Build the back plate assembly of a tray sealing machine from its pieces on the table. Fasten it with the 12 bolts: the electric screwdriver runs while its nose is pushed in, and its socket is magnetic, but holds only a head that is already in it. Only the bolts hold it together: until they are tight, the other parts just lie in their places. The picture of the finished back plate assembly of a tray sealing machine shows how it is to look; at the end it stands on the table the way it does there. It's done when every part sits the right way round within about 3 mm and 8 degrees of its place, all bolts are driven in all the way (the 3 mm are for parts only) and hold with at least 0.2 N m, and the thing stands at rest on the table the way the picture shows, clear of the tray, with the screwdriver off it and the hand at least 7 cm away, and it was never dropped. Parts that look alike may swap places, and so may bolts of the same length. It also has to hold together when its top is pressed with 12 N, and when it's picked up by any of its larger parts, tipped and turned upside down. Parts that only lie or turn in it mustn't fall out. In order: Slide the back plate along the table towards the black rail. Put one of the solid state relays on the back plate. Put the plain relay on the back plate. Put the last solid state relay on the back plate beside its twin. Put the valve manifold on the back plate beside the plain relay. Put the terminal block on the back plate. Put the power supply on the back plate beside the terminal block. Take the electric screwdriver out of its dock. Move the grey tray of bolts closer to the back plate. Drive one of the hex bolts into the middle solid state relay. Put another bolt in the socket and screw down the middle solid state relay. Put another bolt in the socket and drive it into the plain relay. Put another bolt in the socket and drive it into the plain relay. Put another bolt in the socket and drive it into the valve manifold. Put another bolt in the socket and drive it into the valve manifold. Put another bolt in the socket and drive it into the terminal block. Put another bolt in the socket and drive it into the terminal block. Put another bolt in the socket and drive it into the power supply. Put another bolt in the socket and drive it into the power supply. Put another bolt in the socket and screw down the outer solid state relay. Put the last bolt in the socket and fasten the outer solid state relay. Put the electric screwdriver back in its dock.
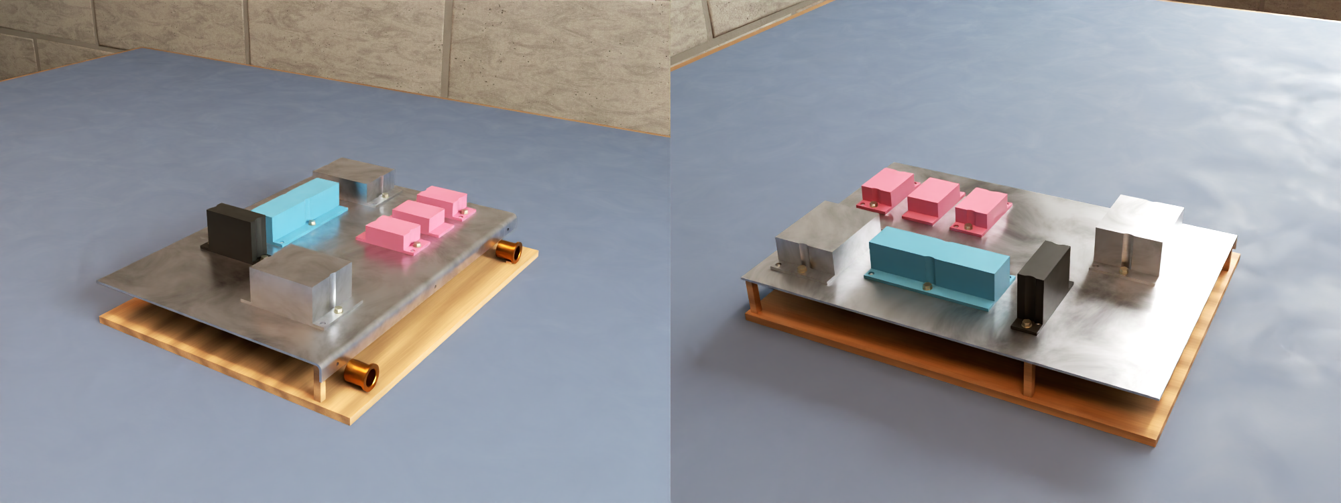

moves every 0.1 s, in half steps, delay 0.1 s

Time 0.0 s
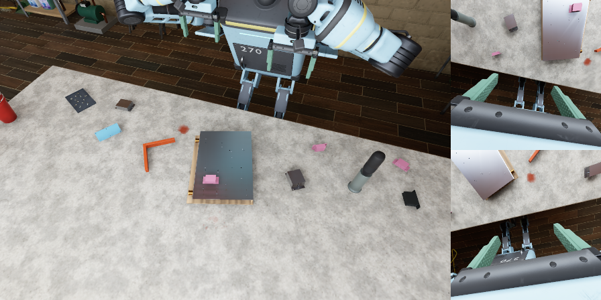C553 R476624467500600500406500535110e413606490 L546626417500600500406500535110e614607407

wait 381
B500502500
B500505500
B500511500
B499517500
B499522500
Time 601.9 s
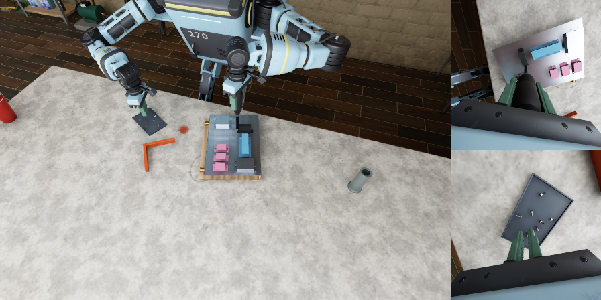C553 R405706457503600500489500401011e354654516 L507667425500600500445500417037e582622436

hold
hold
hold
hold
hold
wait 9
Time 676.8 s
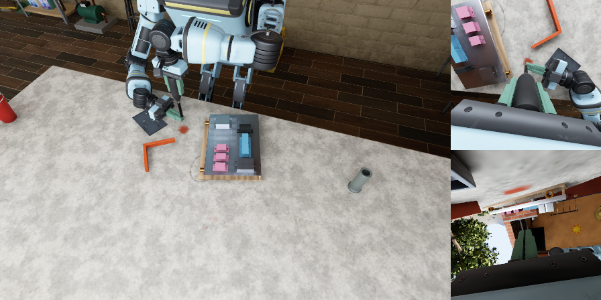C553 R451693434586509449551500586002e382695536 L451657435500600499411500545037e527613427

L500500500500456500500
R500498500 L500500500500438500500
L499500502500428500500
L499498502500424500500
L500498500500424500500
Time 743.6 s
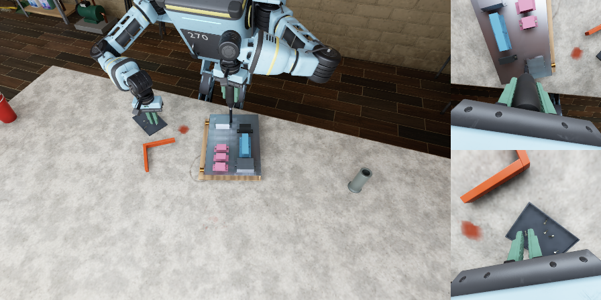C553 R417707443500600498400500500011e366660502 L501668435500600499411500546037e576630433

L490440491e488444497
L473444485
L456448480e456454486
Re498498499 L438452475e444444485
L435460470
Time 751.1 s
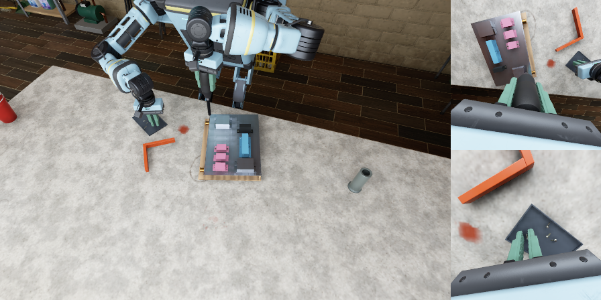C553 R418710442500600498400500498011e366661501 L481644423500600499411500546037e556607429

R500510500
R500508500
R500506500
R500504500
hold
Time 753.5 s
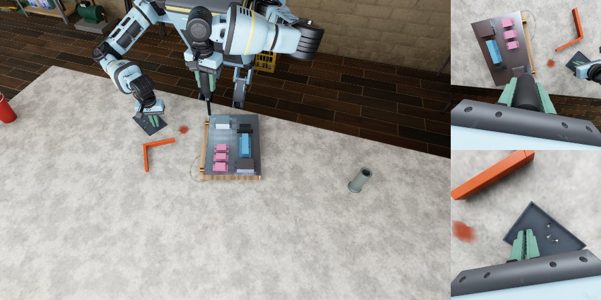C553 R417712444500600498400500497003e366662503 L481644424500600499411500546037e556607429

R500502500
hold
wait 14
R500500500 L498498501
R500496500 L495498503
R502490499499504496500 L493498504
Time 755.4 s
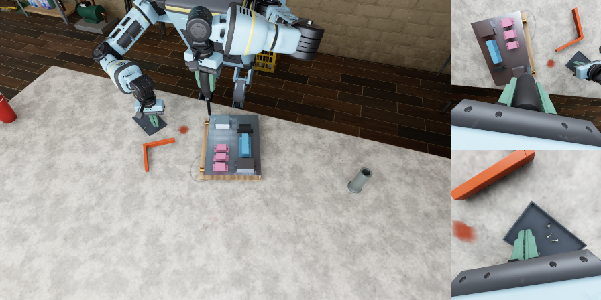C553 R417712444500600498400500497002e366663503 L481644424500600499411500546037e556607429

R507482498498512491500 L486498505
R511482497495522486500 L481500507
R518484494492532477500 L478502511
R524486494492542469500 L476502512
R529488493491550463500 L474502512
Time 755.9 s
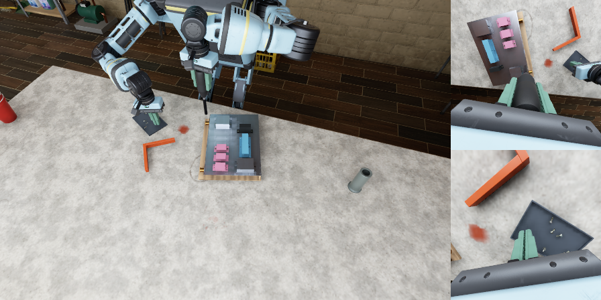C553 R420709443511599493402512513002e365664505 L477645425500600499411500546037e552607428

R529488491494554461500 L475500510
R529488491497554458500e491526541 L475500510
R531488492500552454500 L475502508
R531486492502550453500 L473504507
R529486491505546450500 L473504509
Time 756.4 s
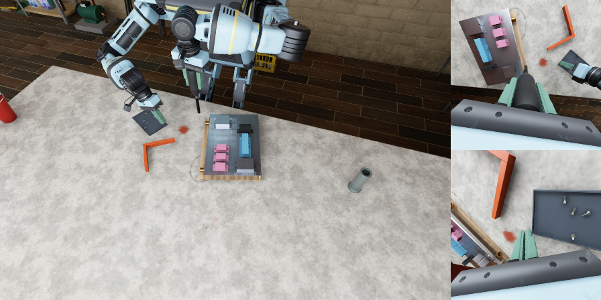C553 R428705441540589477431546556002e363671516 L469646428500600499411500546037e545606428

R529486491509544449500 L474502512
R529486493512542447500 L475502510
R529484493514540446500 L475500510
R526482495517536444500 L476500512
R527482493519532443500 L474500512
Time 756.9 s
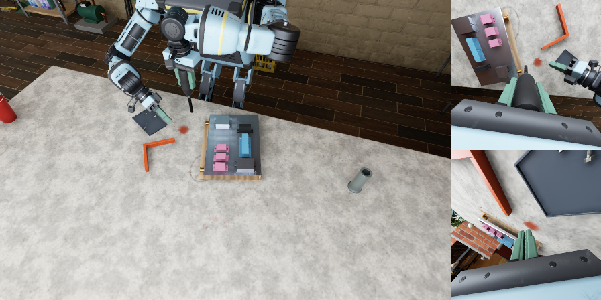C553 R436701439566565462488559580002e366682527 L462647431500600499411500546037e538606427

R529482493522528442500 L475500510
R529482493524526442500 L475500510
R526482495526522443500 L475502510
R526482495526518441500e534532519 L477504510e478494505
R526482495525514447500 L479506509
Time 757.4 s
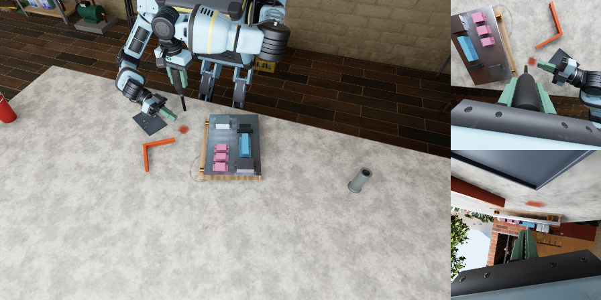C553 R443696437582533453537533587002e374692534 L455647433500600499411500546037e531606428

R522486494520510456500 L482508506
R520492493513506466500 L486514505
R519498493507504481500 L493520502
R514500493504502491500 L498518501
R511502497 L500512500
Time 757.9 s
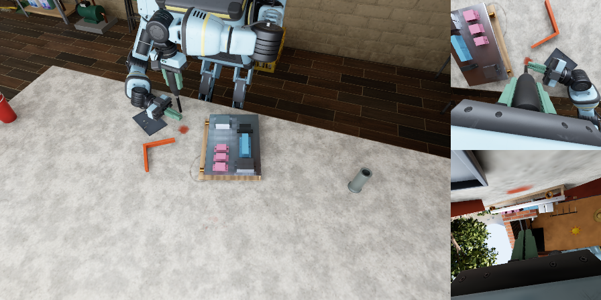C553 R449693435586509449551501586002e382698537 L451651435500600499411500546037e527607428

R507502498 L500506500
hold
hold
hold
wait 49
L500504500
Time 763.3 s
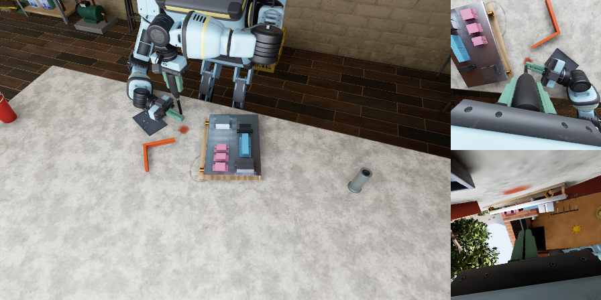C553 R451693434586509449551500586002e384699536 L451654435500600499411500546037e527608428

L500512500
L500516500
L500514500
L500510500
L498504501
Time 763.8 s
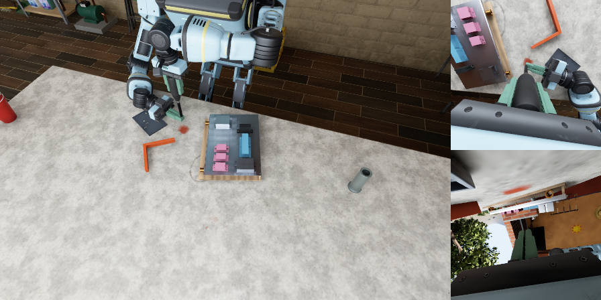C553 R451693434586509449551500586002e384699536 L451657435500600499411500546037e527610428

L499502504
L501500504
L503500503
L506500500
L503500497
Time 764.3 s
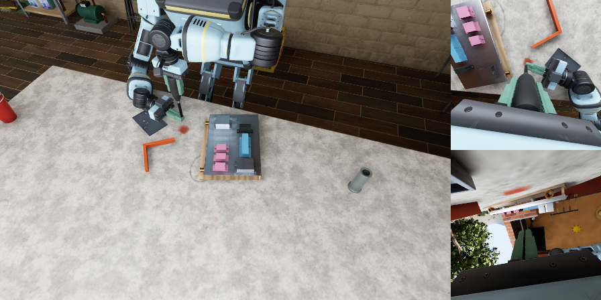C553 R451693434586509449551499586002e383699536 L451658435499600498411500546037e527611428

L500500494502500499500
L497500495
L496500501
L497500503
L498500506
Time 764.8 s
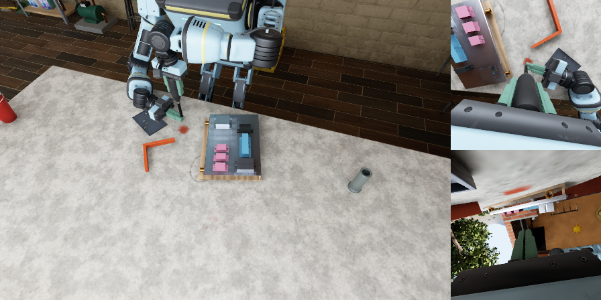C553 R451693434586509449551499586002e383699536 L450658435500600500411500546037e527611428

L501500504
L504500501
hold
L502500499
L500500500500494500500
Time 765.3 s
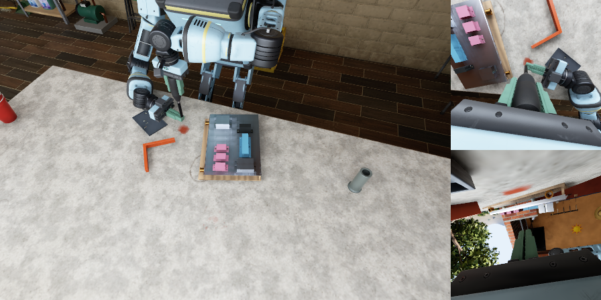C553 R451693434586509449551500586002e383699536 L451658435499600499411500546037e527611428

L498500499500484500500
L498500499500466500500
L500500500500444500500
L500498500500430500500
L498498499500426500500
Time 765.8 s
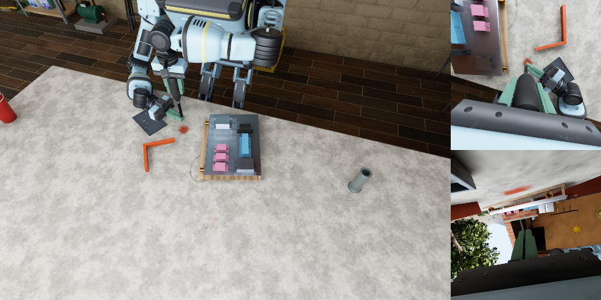C553 R451693434586509449551500586002e383699536 L451658435500600499401500514037e527610428

L498498499500424500500
L498500501500424500500
L500500500500424500500
L500498500500426500500
L500498500500430500500
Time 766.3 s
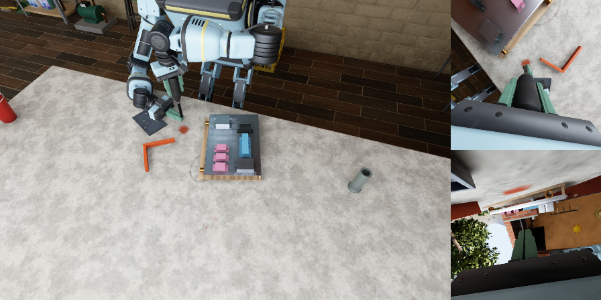C553 R451693434586509449551500586001e384699536 L450658435500600499416500445037e527609428

L498500499500440500500
L498500499500456500500
R500498500 L499500502500478500500
hold
hold
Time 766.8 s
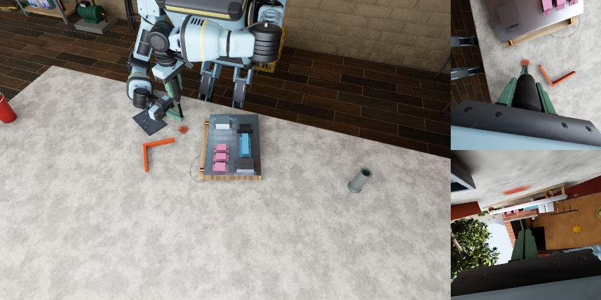C553 R451693434586509449551499586001e384699536 L450658435501600499445500417037e527607428

hold
Le487594486
Re500500500
Le499534496
Re506492502
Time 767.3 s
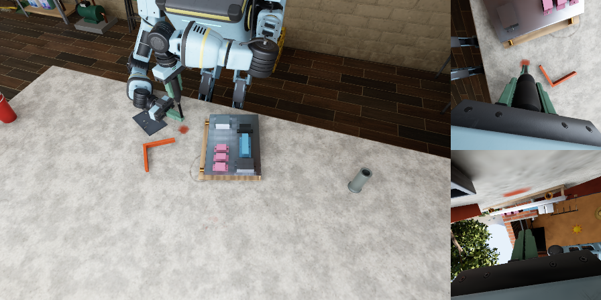C553 R451692434586509449551500586002e383700536 L450657435500600499445499417037e525619427

hold
L498496499
hold
hold
hold
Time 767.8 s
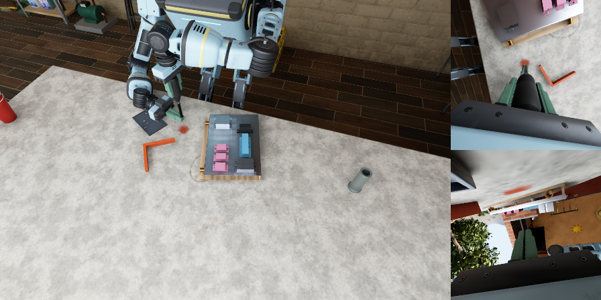C553 R451693434586509449551499586002e384699536 L450658435501600500444500417037e525618427

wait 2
R500498500500500500514
R500500500500500500509
hold
Le504492499
Re500500500
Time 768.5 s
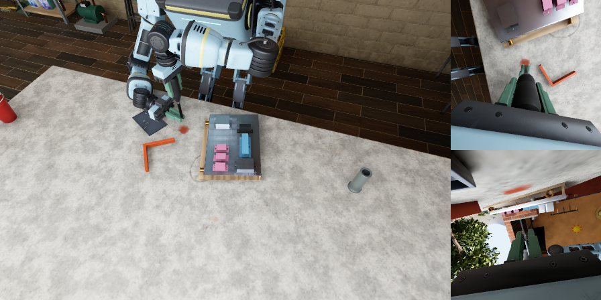C553 R451693434586509449551500586011e383699536 L450658435501600500444500417037e525618427

hold
L500492500
hold
L500494500
R493498502 L502490499
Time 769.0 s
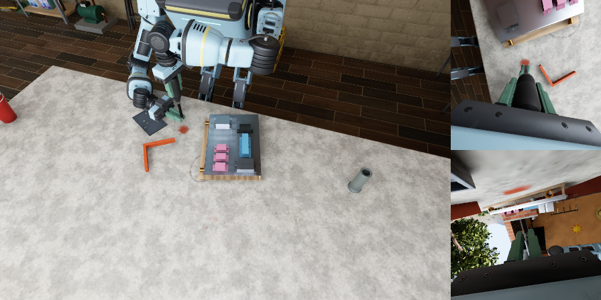C553 R451693434586509449551499586011e383699536 L450658435501600500444500417037e526616427

R485498509 L502484499
R477500515499500504500 L514480493
R468502518499498510500 L529478485
R459504520503496521500 L549482472
R452510525503496534500 L566490464
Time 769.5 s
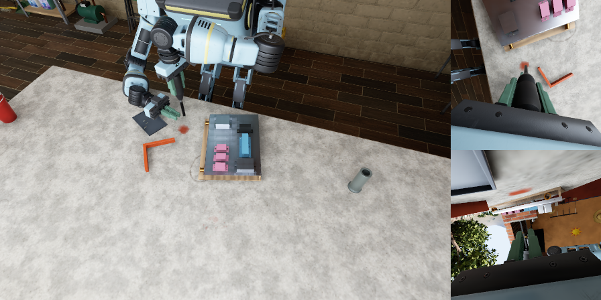C553 R445693438585514450550502586011e380697539 L455654432500600500444500417037e529615427

R449516528505494545500 L578498456
R449518530505490553500 L583504454e583506499
R447520529507488560500e441440487 L587506455
R442520530509486560500 L588504455e585508508
R442522532511482559500 L590504456
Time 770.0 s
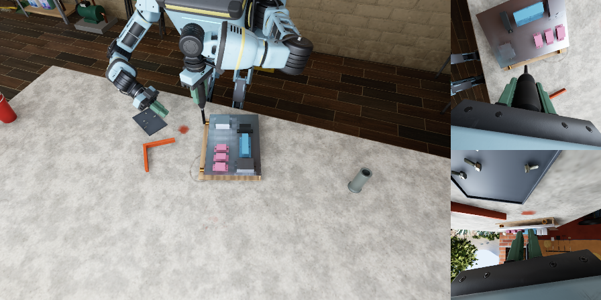C553 R431698445572555458538519591011e363683539 L477655420500600500444500417037e550616426

R438514531509480558500 L586496457
R439520534514478557500 L585508459
R438516531516476556500 L582508458
R438514531517474554500 L572516463
R437512533519474553500 L557526472
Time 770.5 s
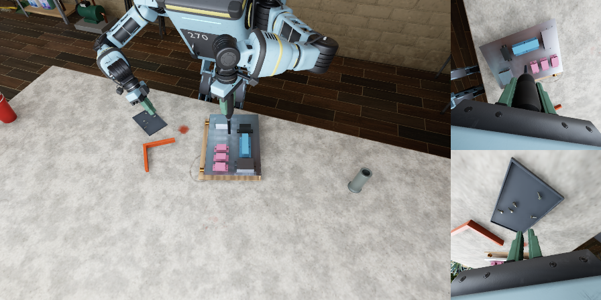C553 R413703454539590478506521598011e355670532 L500657408500600500444500417037e570620430

R442512530520476549500 L538532481
R450510524520478542500 L523534490
R462508519516482533500 L512530495e515506506
R476504514511488522500 L505522497
R487502509505494512500 L502510501
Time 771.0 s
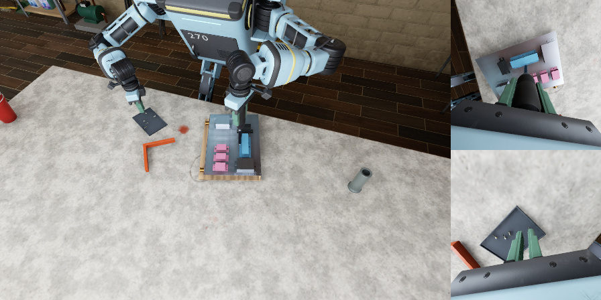C553 R400705460505600497483504598011e354664524 L508665405501600500444500417037e578624434

hold
hold
hold
hold
hold
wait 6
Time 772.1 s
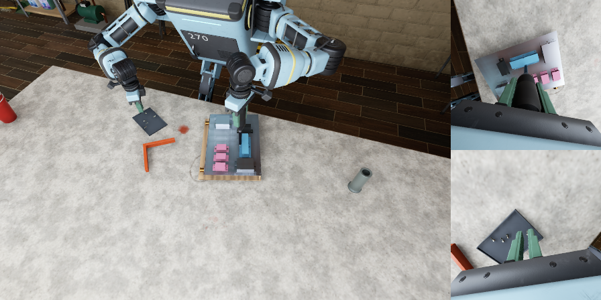C553 R399706461500600499480501598011e354664523 L509667405501600500444500417037e579624434

hold
hold
hold
hold
hold
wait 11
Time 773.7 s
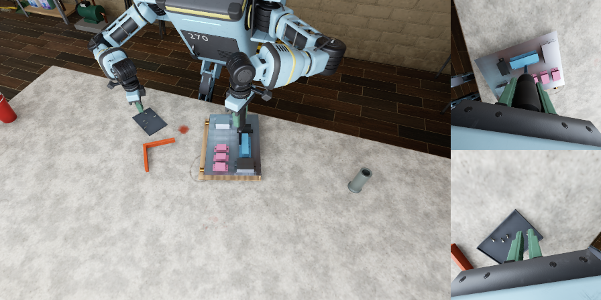C553 R399706461500600499480501598011e354664523 L509667405501600500444500417037e579624434

hold
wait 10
L502500499
L504506499
L504510499
L502506501
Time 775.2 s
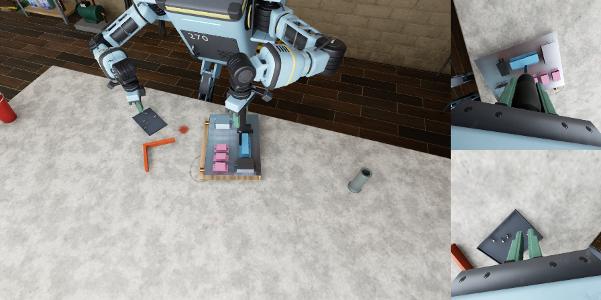C553 R399706461500600499480501598011e354664523 L509668404501600500444500417037e579624434

L499502502
L501502504
L499502502
L498502501
L496500499
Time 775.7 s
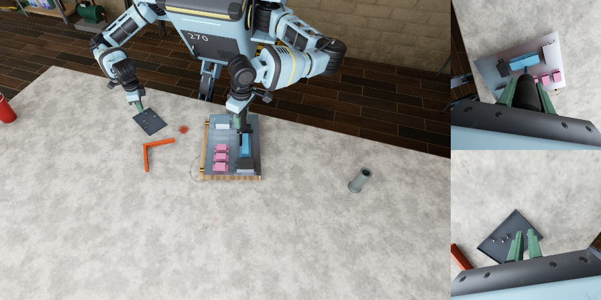C553 R399706461500600499480501598011e354664523 L509669405501600499444500417037e580625434

L499500496
L501500496
L504500499
L504500501
L503500505
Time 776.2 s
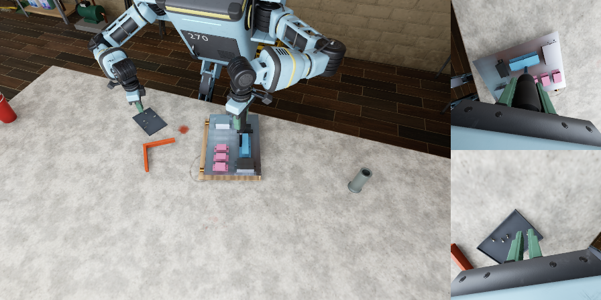C553 R399706461500600499480501598011e354664523 L509670404501600500444500417037e579625434

L500500506498498499500
L497500505
L494500500
L493500496
L498500493
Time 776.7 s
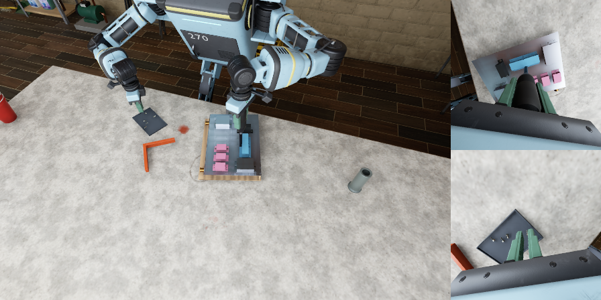C553 R399706461500600499480501598011e354664523 L509670405501600498445499416037e579625434

L503500495
L505500497
L504500501
L501500502
L499500502
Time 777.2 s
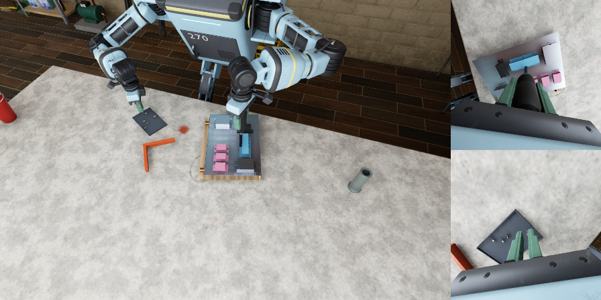C553 R399706462500600499480501598011e354664523 L510670404500600500445500416037e580626434

L498500499
hold
hold
hold
Le486578496
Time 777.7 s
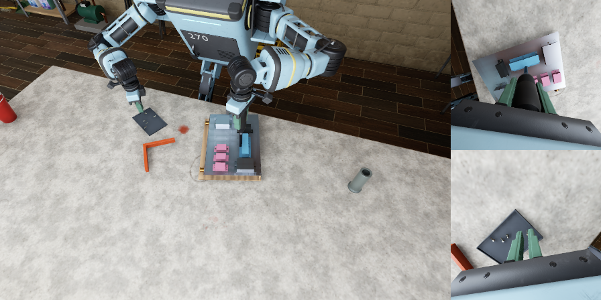C553 R399706462500600499480501598011e354664523 L509670404501600500445500416037e580626434

hold
R500500500
hold
hold
hold
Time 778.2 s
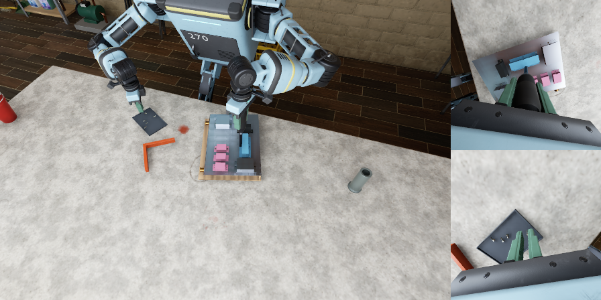C553 R399706462500600499480501598011e354664523 L509670404501600500445500416037e578635434

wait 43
R500500500499498504500 L500502500
R500504500497498510500 L500506500
R500508500496498522500e505492483 L500510500e505494503
R501512498493496535500e507478465 L500512500
R499514496491496543500e509474457 Le506490502
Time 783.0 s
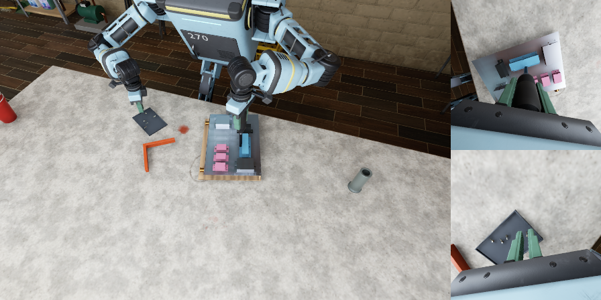C553 R399706462492600498479501598011e355664521 L509671405501600499445500416037e578635434

R499514498492496539500e511478457
R499510498494496530500e509482465 L501508498
R501510498496498515500
R501512498e502492492
R500512500
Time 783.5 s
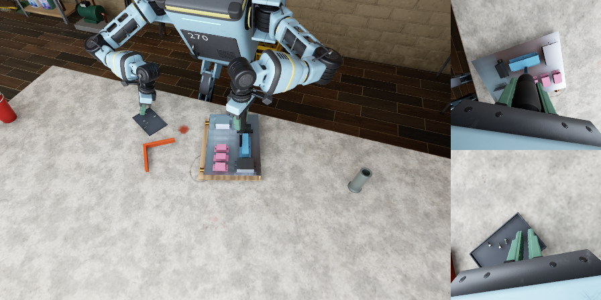C553 R399710461463592490476501597011e357659512 L509671404501600499445500416037e578633434

R500508500 L501510498
hold
R500504500502500501496 L498508499
hold
hold
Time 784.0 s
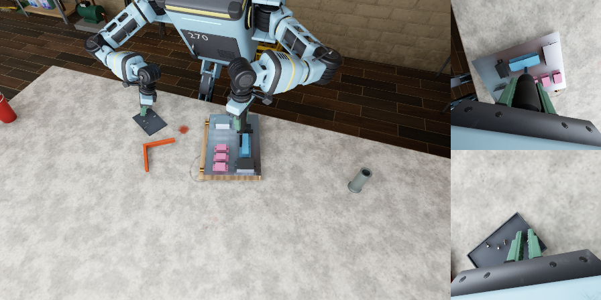C553 R399711461462592490476500597006e357658512 L509671404501600499445500416037e578633434

L501508498
hold
hold
R500502500
R502500501
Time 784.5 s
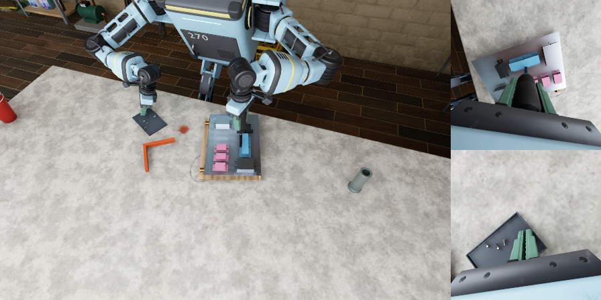C553 R399711461462592490476500597003e357658512 L509671404501600499445500416037e578633434

R504500501502500494500 L500510500
R504502501505500481500
R502504501506500469500
R502504499508500463500
R504504499510500463500
